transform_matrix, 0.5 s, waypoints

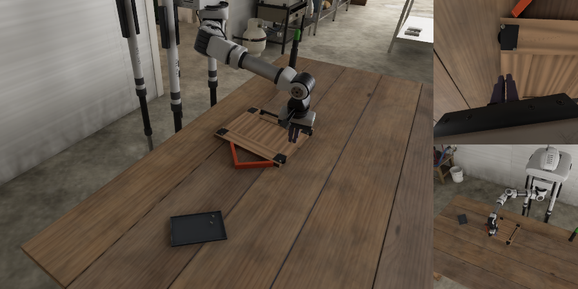R 780 -286 63, -3 17 -98, -99 -17 0, 5. Base. Camera 1028 -1140 672, -45 66 -60, 83 56 0
matrix: 0.165 -0.986 -0.028 0.780 -0.971 -0.167 0.172 -0.286 -0.174 -0.002 -0.985 0.063; gripper: 0.005
base: 0.000 0.000 0.000

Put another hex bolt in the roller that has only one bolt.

matrix: 0.165 -0.986 -0.028 0.780 -0.971 -0.167 0.172 -0.286 -0.175 -0.002 -0.985 0.063
base: 0.000 0.067 0.000
